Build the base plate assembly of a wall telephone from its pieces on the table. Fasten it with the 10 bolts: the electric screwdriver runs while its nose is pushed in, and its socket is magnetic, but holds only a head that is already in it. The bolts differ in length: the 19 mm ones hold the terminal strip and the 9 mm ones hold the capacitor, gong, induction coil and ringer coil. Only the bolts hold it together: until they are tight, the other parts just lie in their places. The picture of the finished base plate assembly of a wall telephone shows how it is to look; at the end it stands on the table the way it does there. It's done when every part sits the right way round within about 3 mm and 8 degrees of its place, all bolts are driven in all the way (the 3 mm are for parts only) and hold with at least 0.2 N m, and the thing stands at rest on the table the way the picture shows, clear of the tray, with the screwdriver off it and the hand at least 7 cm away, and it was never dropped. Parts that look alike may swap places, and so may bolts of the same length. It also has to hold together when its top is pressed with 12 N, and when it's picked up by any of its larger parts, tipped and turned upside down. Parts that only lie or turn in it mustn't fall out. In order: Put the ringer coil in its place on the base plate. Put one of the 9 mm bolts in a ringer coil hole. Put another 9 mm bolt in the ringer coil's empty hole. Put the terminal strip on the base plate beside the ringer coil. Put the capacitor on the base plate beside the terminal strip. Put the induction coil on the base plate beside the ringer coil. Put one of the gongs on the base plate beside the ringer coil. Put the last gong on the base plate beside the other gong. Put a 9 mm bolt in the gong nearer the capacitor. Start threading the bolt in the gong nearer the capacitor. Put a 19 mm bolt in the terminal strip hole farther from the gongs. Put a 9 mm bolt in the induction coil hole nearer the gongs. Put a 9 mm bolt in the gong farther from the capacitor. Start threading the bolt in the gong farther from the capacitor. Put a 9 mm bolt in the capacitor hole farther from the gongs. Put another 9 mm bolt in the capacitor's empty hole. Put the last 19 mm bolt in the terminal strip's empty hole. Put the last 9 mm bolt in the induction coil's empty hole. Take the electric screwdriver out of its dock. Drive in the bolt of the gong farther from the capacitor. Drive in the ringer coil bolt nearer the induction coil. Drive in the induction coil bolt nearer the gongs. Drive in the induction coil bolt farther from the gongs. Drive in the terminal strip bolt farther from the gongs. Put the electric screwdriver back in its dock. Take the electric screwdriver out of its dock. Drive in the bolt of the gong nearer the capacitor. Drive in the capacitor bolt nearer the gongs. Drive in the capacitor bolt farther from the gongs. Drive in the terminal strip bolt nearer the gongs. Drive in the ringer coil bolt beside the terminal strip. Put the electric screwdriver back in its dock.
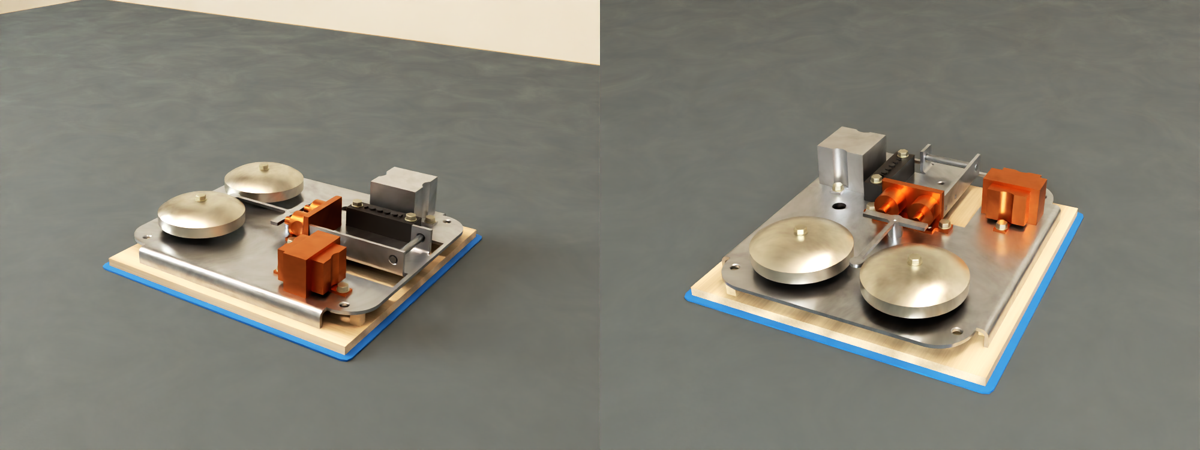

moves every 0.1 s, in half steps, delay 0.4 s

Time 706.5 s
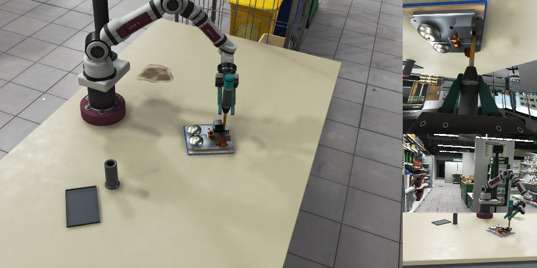C540 R539737559499558419600500499033

R501492502
R501494502
hold
hold
hold
